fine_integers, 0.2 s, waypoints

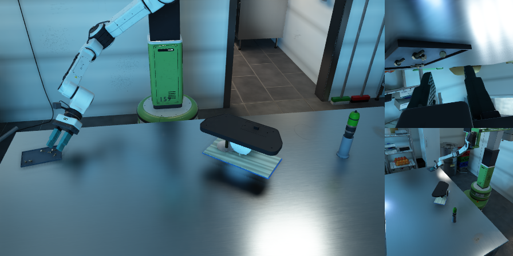R 741 -485 46, 70 -47 -53, 56 83 0, 40. Base. Camera 1888 -111 844, -83 12 -55, 14 99 0
74068,-48524,4597,6267,20601,-3485,4020,0,0,0

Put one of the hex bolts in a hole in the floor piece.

74066,-48581,4504,6266,20517,-3464,3720,0,0,0
